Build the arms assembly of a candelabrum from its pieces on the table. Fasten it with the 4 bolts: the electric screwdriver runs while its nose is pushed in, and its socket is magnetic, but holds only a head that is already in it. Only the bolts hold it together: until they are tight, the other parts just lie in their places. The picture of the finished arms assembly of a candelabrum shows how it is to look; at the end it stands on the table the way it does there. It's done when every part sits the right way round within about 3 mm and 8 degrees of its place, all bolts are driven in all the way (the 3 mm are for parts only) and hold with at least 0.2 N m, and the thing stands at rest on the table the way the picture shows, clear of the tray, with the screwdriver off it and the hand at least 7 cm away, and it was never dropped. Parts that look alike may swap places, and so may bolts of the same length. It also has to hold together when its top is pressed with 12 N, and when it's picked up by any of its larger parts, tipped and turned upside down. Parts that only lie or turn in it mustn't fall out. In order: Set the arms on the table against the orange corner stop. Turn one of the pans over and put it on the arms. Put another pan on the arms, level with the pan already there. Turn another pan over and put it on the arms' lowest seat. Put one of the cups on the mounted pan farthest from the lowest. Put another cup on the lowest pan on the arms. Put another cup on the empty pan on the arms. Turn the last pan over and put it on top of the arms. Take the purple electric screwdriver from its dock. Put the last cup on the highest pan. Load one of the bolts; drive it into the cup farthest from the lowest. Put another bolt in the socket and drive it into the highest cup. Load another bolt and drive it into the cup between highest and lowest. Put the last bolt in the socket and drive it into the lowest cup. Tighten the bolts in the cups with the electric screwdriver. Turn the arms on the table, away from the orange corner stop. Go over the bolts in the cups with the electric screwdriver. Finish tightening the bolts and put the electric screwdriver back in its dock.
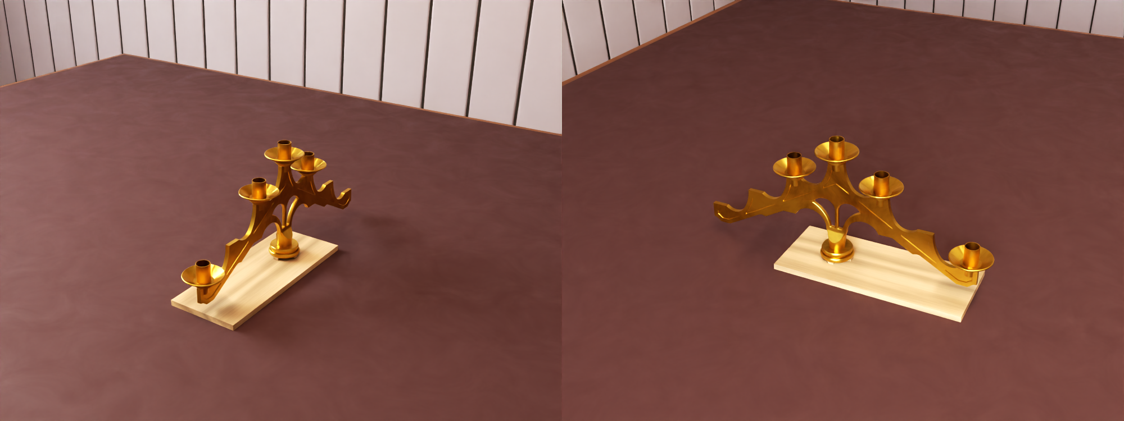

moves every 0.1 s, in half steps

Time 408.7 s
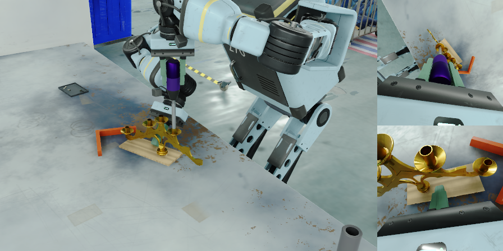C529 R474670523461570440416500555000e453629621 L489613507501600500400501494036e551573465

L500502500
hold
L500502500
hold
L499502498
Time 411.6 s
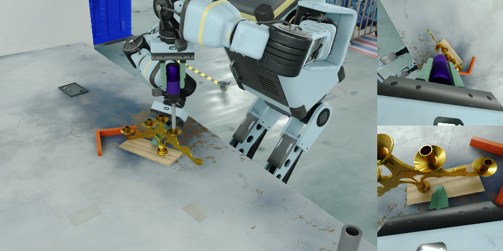C529 R474670523461570440416500555000e453629621 L489615507501600500400501494036e551575464

hold
hold
hold
L500502500
L498502501
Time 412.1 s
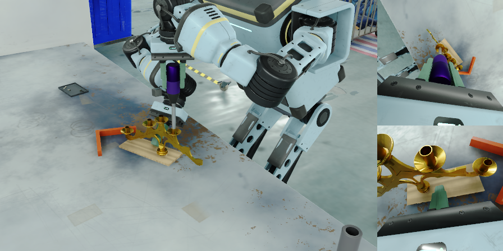C529 R474670523461570440416500555000e453629621 L489615507501600500400501494036e545593467

L498506501
hold
L497508499
hold
hold
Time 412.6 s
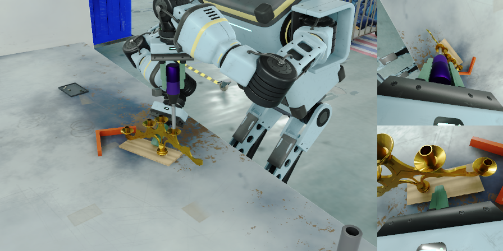C529 R474670523461570440416500555000e453629621 L489616507501600500400501495036e545593467

L500508500
hold
hold
L497508499
hold
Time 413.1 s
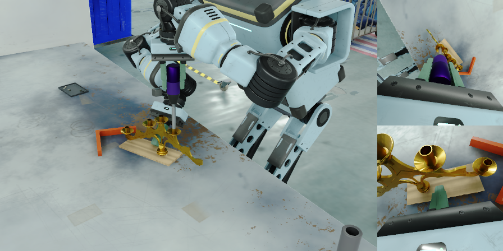C529 R474670523461570440416500555000e453629621 L489616507500600500400500495036e545593467

hold
hold
L497508499
L497510499
hold
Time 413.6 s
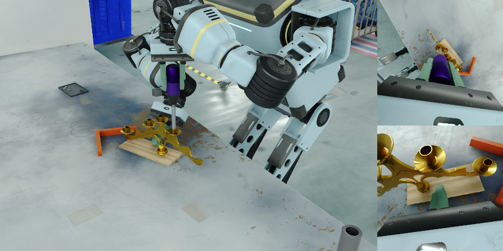C529 R474670523461570440416500555000e453629621 L489616507501600500400501494036e545594467

hold
hold
hold
hold
hold
